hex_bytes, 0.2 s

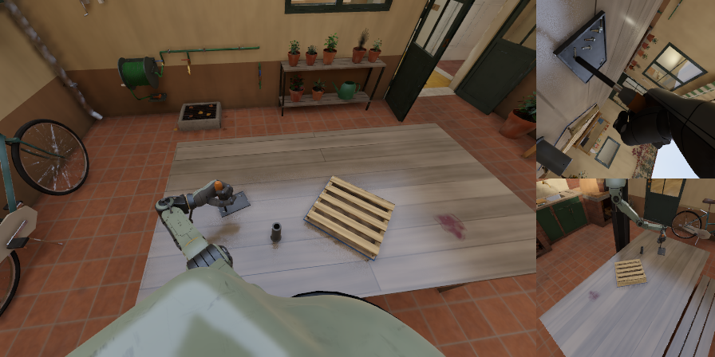R -130 689 471, 98 5 -21, 21 4 98, 0, tips 44 76 123, 27 50 77, 7 48 77, -13 45 71. Base. Head 50 50. Camera 845, 0 77 64, 100 0 0

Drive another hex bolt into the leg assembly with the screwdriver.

8128097FE7C5806811FFF800800800800800800800800800800800800800800800800800
